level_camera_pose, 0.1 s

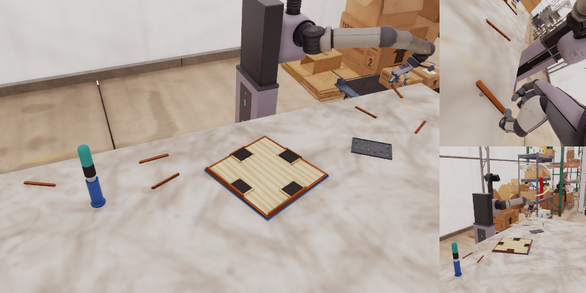R 836 890 1612, 4 100 1, -100 4 -4, 11, tips 14 23 90, 15 56 91, 6 37 62, -9 34 55. Base. Camera 914, 0 61 79, 100 0 0
R709722653504600501400504496011t500500500i500500500m500500500r500500500 B500500500

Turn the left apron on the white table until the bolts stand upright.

R709723652499600501400499491011m500500499
